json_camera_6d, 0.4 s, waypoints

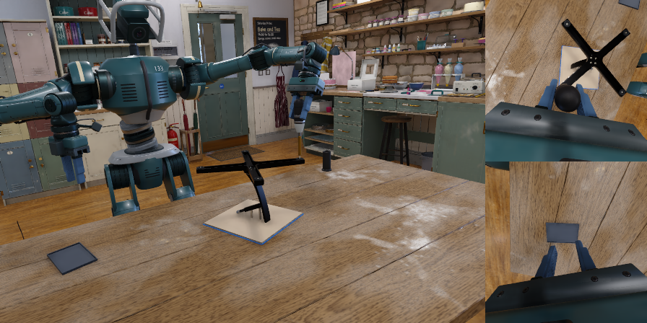R -472 46 950, 6 96 27, 86 9 -50, 36. L 177 -149 1079, -27 96 -4, -69 -16 71, 34. Base. Camera 515, -6 -96 -27
{"right": {"position": [-0.472, 0.046, 0.950], "rotation": [0.507, -0.266, 0.820, 0.860, 0.090, -0.503], "gripper": 0.036}, "left": {"position": [0.177, -0.149, 1.079], "rotation": [-0.672, -0.221, -0.707, -0.690, -0.161, 0.706], "gripper": 0.034}, "base": [0.000, 0.000, 0.000]}

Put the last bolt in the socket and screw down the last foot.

{"right": {"position": [-0.472, 0.046, 0.951], "rotation": [0.507, -0.267, 0.820, 0.860, 0.089, -0.503], "gripper": 0.036}, "left": {"position": [0.176, -0.149, 1.081], "rotation": [-0.672, -0.222, -0.707, -0.690, -0.160, 0.706], "gripper": 0.000}, "base": [0.000, 0.000, 0.000]}
